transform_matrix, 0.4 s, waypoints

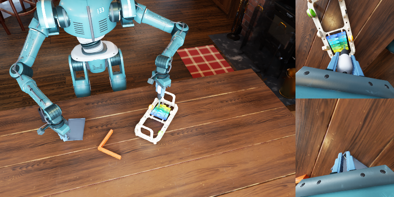R 523 -243 34, -1 0 -100, -77 -64 1, 11. L 439 307 162, 0 0 -100, -95 -31 0, 34. Base. Camera 1309 -23 1074, -66 20 -72, 26 96 2
right matrix: 0.641 -0.768 -0.005 0.523 -0.768 -0.641 -0.003 -0.243 -0.001 0.006 -1.000 0.034; gripper: 0.011
left matrix: 0.310 -0.951 -0.003 0.439 -0.951 -0.310 -0.001 0.307 0.000 0.003 -1.000 0.162; gripper: 0.034
base: 0.000 0.000 0.000

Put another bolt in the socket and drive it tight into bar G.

right matrix: 0.641 -0.768 -0.006 0.524 -0.768 -0.641 -0.003 -0.242 -0.002 0.007 -1.000 0.034
left matrix: 0.318 -0.948 0.002 0.439 -0.948 -0.318 0.001 0.307 0.000 -0.002 -1.000 0.156; gripper: 0.000
